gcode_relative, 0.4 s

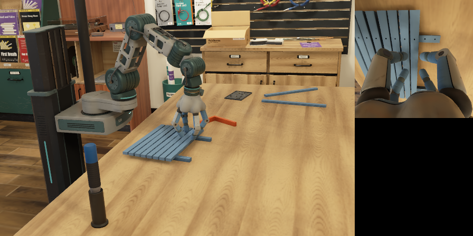R 555 -191 814, -10 4 -99, 61 -79 -10, 48, tips 0 -33 157, 33 0 157, 0 34 157, -33 0 157. Base. Camera 994 -1666 1400, -30 90 -32, 95 30 -5

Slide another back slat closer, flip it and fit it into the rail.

G91 G1 X-3.8 Y2.0 Z28.6 A-1.3 B-2.9 C0.0 S54.9
M100 (thumb) 0.0 -3.1 0.0
M100 (index) 2.9 0.0 0.0
M100 (middle) 0.0 4.1 0.1
M100 (ring) -3.0 0.0 0.0
